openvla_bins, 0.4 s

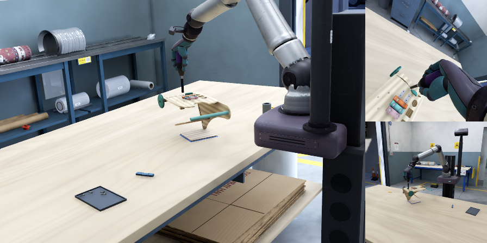R -8 -227 1953, 7 95 30, -58 -20 79, 26, tips 15 25 124, 21 66 125, 4 66 125, -12 61 122, -28 62 109. Base. Camera 622, -6 -96 -28

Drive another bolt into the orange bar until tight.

129 135 131 128 128 128 28 128 128 128 128 128 128 128 128 128 128 128 128 128 128 128 128 128 128
